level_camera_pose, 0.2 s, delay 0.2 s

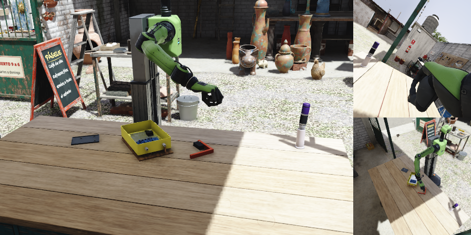R 161 555 1532, 36 91 -21, 80 -41 -44, 0, tips 18 41 106, 19 54 107, 7 45 66, -10 42 58. Base. Camera 1590, -1 37 93, 100 3 0
R540639633536591479580459456000t500500500i500500500m500500500r500500500 B500500500

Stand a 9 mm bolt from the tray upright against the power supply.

R533641622538587467560450437000t501503499i500498499m500500499r500500499
